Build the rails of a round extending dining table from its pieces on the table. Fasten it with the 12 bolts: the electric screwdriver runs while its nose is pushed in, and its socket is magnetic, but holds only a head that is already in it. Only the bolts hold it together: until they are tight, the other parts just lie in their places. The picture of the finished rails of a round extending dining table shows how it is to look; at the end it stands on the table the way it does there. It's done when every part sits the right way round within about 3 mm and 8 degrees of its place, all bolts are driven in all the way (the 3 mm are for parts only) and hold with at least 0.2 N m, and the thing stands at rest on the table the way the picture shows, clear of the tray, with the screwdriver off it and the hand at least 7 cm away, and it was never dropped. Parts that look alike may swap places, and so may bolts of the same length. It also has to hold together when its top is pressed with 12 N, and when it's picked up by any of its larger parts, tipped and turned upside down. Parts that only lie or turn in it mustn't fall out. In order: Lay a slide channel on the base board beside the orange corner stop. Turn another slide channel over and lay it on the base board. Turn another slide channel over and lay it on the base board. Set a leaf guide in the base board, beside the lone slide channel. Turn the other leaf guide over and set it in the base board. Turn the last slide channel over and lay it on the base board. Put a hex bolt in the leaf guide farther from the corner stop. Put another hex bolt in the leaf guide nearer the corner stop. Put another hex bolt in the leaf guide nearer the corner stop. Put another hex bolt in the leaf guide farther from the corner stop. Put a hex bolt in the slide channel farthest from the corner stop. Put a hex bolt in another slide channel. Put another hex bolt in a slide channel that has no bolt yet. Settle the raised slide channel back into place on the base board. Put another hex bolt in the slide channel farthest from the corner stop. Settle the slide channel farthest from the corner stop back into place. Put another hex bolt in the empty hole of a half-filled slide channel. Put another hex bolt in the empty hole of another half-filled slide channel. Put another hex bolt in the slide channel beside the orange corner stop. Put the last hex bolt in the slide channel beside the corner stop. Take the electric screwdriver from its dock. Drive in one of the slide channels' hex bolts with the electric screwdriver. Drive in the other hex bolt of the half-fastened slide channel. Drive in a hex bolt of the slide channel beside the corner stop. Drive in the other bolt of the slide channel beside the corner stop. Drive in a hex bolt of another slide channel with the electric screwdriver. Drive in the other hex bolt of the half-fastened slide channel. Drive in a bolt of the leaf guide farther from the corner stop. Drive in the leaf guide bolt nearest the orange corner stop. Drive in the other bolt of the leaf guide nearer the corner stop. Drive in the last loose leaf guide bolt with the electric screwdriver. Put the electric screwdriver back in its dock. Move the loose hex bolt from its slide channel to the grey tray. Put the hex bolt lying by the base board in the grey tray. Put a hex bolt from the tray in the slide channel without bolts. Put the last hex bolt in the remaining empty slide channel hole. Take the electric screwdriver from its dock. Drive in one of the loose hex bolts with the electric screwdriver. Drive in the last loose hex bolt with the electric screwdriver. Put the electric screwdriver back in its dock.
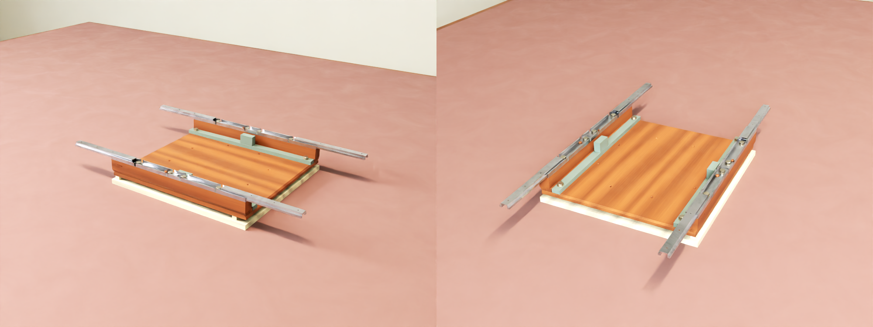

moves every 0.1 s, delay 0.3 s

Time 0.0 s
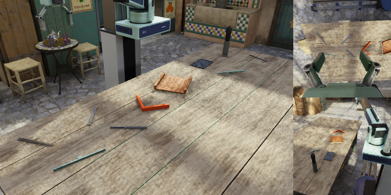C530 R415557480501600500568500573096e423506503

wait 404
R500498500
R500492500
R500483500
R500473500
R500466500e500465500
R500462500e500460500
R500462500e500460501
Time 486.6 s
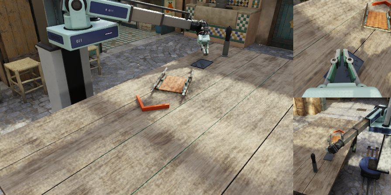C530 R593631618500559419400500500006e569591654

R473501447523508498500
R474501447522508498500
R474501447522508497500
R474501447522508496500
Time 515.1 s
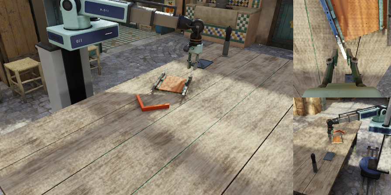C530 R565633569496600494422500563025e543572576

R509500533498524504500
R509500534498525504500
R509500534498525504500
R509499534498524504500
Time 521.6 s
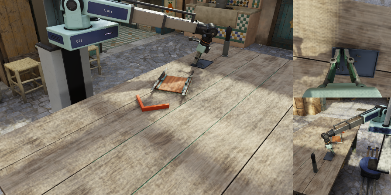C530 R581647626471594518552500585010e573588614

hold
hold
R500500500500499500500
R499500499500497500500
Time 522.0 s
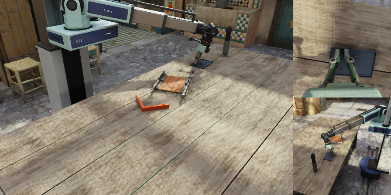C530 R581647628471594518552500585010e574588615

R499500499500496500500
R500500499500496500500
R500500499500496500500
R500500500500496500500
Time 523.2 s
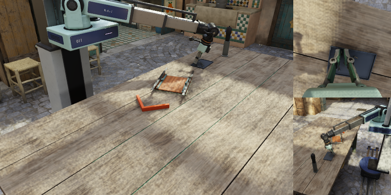C530 R581647627469594515543500590010e575588617

R500500499500497500500
R500500500500497500500
hold
hold
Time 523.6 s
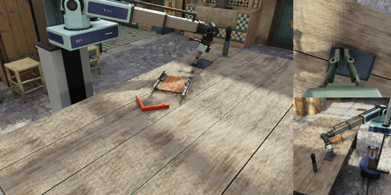C530 R581647627469594513539500592010e576588617

hold
hold
hold
hold
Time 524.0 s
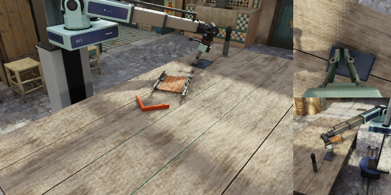C530 R581647627468594512537500593010e576588617

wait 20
R500500500500501500500
R500500500500502500500
R499501500
R499502500500502500500
R500503500500502500500
R500504500
R500504500
hold
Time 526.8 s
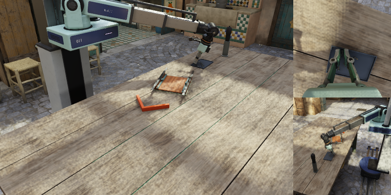C530 R581647627468594513538500592010e575588617

hold
hold
hold
hold
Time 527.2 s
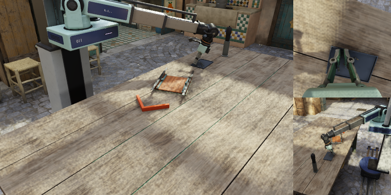C530 R581648627469594514540500592010e575589617

hold
hold
hold
R500500500500500500496
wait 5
R500501500500500500497
R500501500500500500504
hold
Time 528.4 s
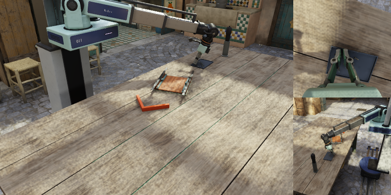C530 R581648627469594514540500592006e575589617

hold
hold
hold
hold
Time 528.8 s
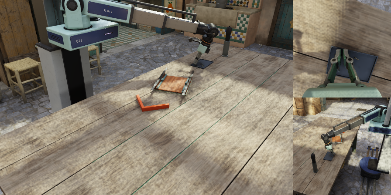C530 R581648627469594514540500592006e575589617

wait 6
R501499500
R502493501500502500500
R504488501500506500500
R508489501500512500500
R512493502500517500500
R516498502500520500500
R517499503500522500500
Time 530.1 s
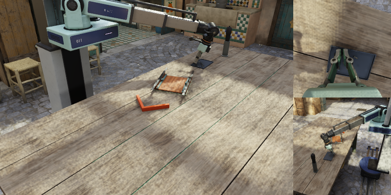C530 R582646627469594515543500590006e576588617

R517500503500523500500
R517500503500523499500
R517500503500523499500
R517500503500523499500
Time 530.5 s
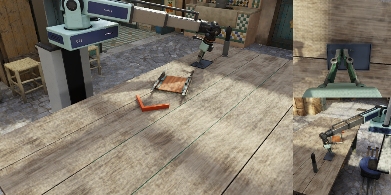C530 R587645628473594521562500579006e578587614

R516500502500522500500
R515500502500521500500
R513500501500518500500
R511501501500515499500
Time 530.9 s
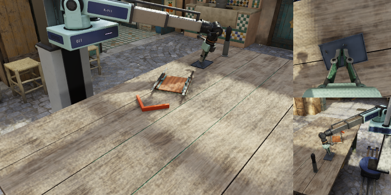C530 R592645629480594527580500560006e580586612

R508504501501511499500
R506507501501508500500
R503509501
R502509500500502500500
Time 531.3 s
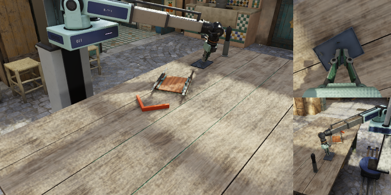C530 R597645630486594530591500542006e581586611

hold
R500503500499500500514
R500501500499500500506
hold
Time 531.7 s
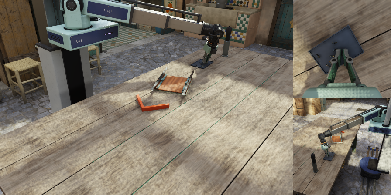C530 R598648630487594532593500537006e581589610

R500500500500500500500
hold
hold
hold
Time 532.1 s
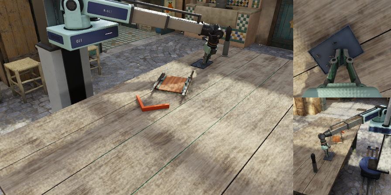C530 R598648630487594531593500537006e581589610

hold
hold
hold
hold
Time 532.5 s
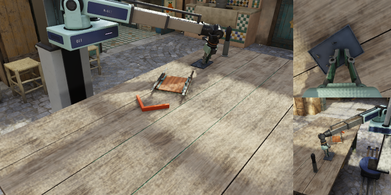C530 R598648630487594531593500537012e581589610

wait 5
R500498500502500501500
R500495499504500502500
R501494499509500503500
R501496498513500505500
R501498498517500507500
R501499497520500508500
R501499497521500508500
